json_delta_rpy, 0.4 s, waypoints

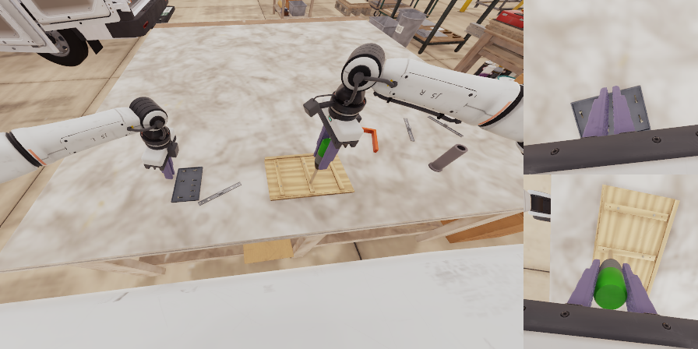R 456 -220 156, 1 1 -100, 100 3 1, 38. L 527 281 54, 4 24 -97, 99 -12 1, 8. Base. Camera 141 -7 564, 56 -6 -82, -11 -99 0

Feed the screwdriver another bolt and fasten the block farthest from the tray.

{"right": {"position": {"x": -0.9, "y": 0.1, "z": -5.0}, "rotation": {"roll": 0.1, "pitch": 0.4, "yaw": 0.0}, "grip": 0.22}, "left": {"position": {"x": 0.1, "y": -0.1, "z": -0.2}}}
